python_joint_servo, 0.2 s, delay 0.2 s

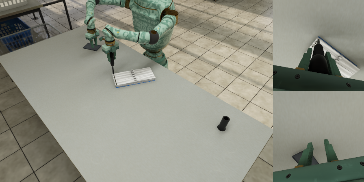R joints 117 32 -112 88 -104 90 -74, 569 -175 121, 0 1 -100, 98 18 0, 30. L joints 99 21 -75 69 125 -125 -3, 622 142 168, 1 0 -100, -100 5 -1, 34. Torso joints 225. Base. Camera 1276 1115 965, -48 -53 -70, -73 68 -1
right.servo_j([2.034, 0.551, -1.959, 1.540, -1.820, 1.567, -1.285])
right.gripper.move(0.030)
left.servo_j([1.723, 0.367, -1.309, 1.197, 2.175, -2.181, -0.056])
left.gripper.move(0.034)
torso.move(0.225)
base.move(0.000, 0.000, 0.000)

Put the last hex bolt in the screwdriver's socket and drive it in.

right.servo_j([2.034, 0.550, -1.959, 1.537, -1.819, 1.568, -1.287])
left.servo_j([1.715, 0.365, -1.306, 1.189, 2.167, -2.175, -0.066])
left.gripper.move(0.024)
